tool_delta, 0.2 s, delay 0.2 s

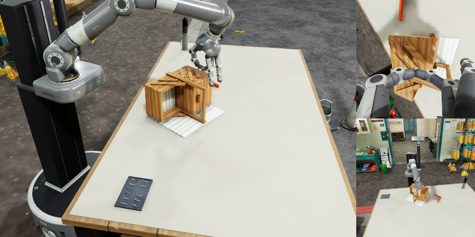R 93 617 1375, -30 92 27, 67 40 -63, 0, tips 0 -13 158, 30 113 167, 0 8 160, -30 112 166. Base. Camera 855, 0 55 84, 100 0 0

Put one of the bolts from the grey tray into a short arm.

R505507521500500500500t500502499i500499500m500497499r500500500 B500500500
